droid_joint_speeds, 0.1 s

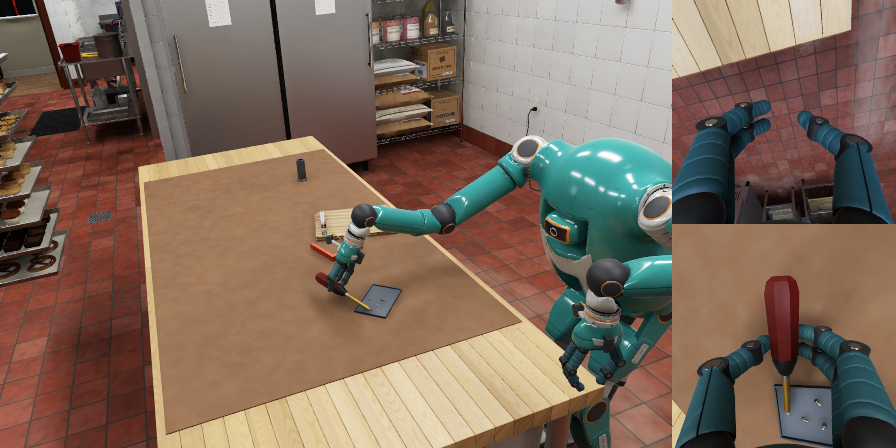R joints 75 24 -2 65 13 -92 152, 722 -258 813, 41 -9 -91, -72 -64 -26, 24, tips 0 -21 145, 12 20 146, -12 20 146. L joints 69 105 -47 118 -79 80 -161, 411 399 893, 0 0 -100, -96 27 0, 29, tips 0 24 145, 12 -22 146, -12 -23 146. Torso joints 403. Base. Camera 1092 1000 1669, -26 -85 -45, -94 33 -7

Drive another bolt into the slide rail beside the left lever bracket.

[-0.08, -0.06, -0.02, 0.23, -0.04, -0.14, 0.09, 0.93, 0.000, 0.000, 0.000, 0.000, 0.000, 0.000, 0.000, 0.000, 0.000, 0.00, 0.00, 0.00, 0.00, 0.00, 0.00, 0.00, 0.77, 0.000, 0.000, 0.000, 0.000, 0.000, 0.000, 0.000, 0.000, 0.000, 0.000, 0.000, 0.000, 0.00]
